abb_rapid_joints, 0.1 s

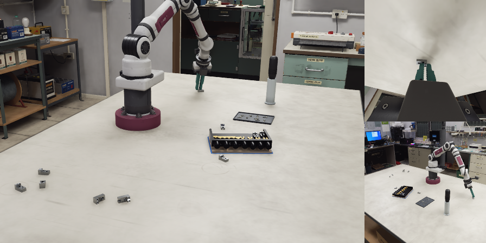R joints -74 52 90 33 32 88, 73 518 25, -22 34 -91, -84 -54 0, 6. Camera 661 -1350 532, -32 89 -33, 94 34 1
MoveAbsJ [-73.8,52.4,89.6,32.6,32.5,88.5], vmax, fine, tool0;
g_MoveTo 6.4;

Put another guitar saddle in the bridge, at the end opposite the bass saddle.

MoveAbsJ [-73.4,50.4,89.8,30.1,34.0,90.6], vmax, fine, tool0;
g_MoveTo 0.0;
